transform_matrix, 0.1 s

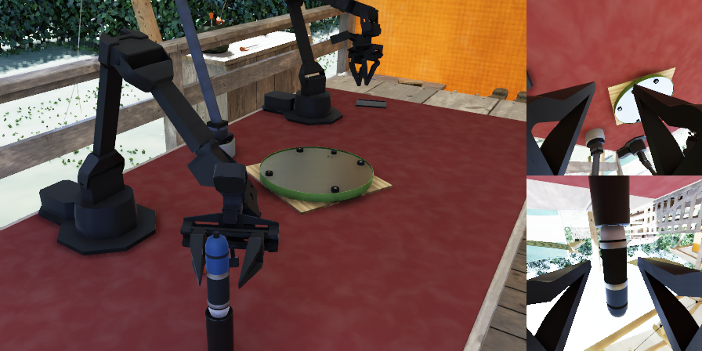R 509 -634 155, 46 -88 -13, 88 47 0, 54. L 296 336 190, 12 -33 -94, 76 -58 30, 44. Camera 879 -1085 589, -50 75 -43, 83 55 0
right matrix: -0.056 0.885 0.463 0.509 0.114 0.466 -0.877 -0.634 -0.992 0.004 -0.127 0.155; gripper: 0.054
left matrix: 0.644 0.756 0.120 0.296 0.744 -0.580 -0.332 0.336 -0.181 0.303 -0.936 0.190; gripper: 0.044

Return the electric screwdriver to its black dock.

right matrix: -0.057 0.882 0.467 0.499 0.114 0.471 -0.875 -0.615 -0.992 0.003 -0.127 0.160
